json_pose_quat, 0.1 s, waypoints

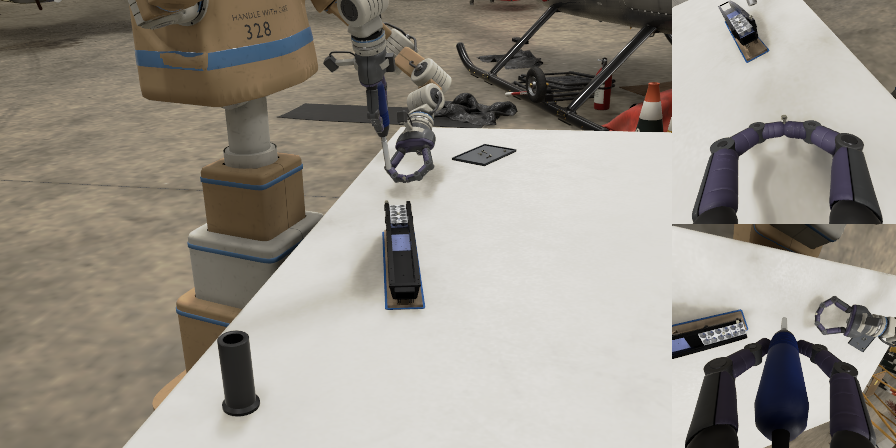R 418 -133 216, -6 33 -94, -26 91 34, 26, tips 0 -22 146, 0 21 146. L 391 32 33, 14 -81 -58, -98 -2 -20, 0, tips 0 7 129, 0 -5 130. Base. Camera 1042 -1380 558, -47 80 -37, 87 49 -6
{"right": {"position": [0.418, -0.133, 0.216], "rotation": [0.006, 0.132, -0.976, -0.172], "gripper": 0.026, "thumb": [0.000, -0.022, 0.146], "index": [0.000, 0.021, 0.146]}, "left": {"position": [0.391, 0.032, 0.033], "rotation": [0.252, 0.603, -0.652, 0.385], "gripper": 0.000, "thumb": [0.000, 0.007, 0.129], "index": [0.000, -0.005, 0.130]}, "base": [0.000, 0.000, 0.000]}

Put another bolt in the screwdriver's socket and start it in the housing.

{"right": {"position": [0.409, -0.117, 0.205], "rotation": [0.019, 0.097, -0.967, -0.235], "gripper": 0.011, "thumb": [0.000, -0.006, 0.140], "index": [0.000, -0.003, 0.136]}, "left": {"position": [0.385, 0.004, 0.027], "rotation": [0.313, 0.657, -0.567, 0.385], "gripper": 0.001, "thumb": [0.000, 0.006, 0.129], "index": [0.000, 0.001, 0.125]}, "base": [0.000, 0.001, 0.000]}
